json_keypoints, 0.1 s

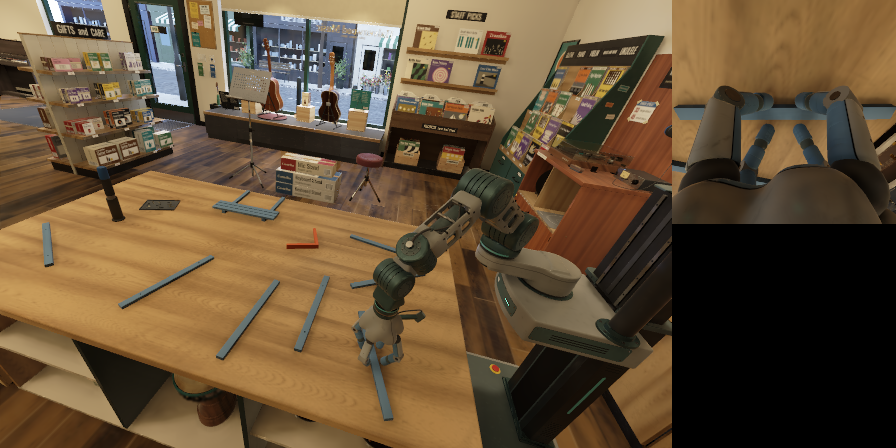R 540 326 24, 0 0 -100, 40 91 0, 46, tips 0 -32 157, 33 0 158, 0 33 158, -33 0 158. Base. Camera 589 825 695, 16 -84 -51, -96 -25 10
{"arm": {"points": [540.0, 326.3, 143.7, 526.6, 296.2, 23.7, 553.2, 356.3, 23.7], "thumb": [0.0, -32.3, 157.2], "index": [33.1, 0.0, 157.7], "middle": [0.0, 32.5, 157.5], "ring": [-33.0, 0.0, 157.7]}, "base": [0.0, 0.0, 0.000]}

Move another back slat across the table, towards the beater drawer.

{"arm": {"points": [540.1, 326.1, 144.0, 529.9, 303.2, 24.0, 550.2, 349.1, 23.9], "thumb": [0.0, -21.3, 157.2], "index": [20.1, 0.0, 157.7], "middle": [0.0, 20.5, 157.5], "ring": [-21.0, 0.0, 157.7]}, "base": [0.1, 0.0, 0.000]}
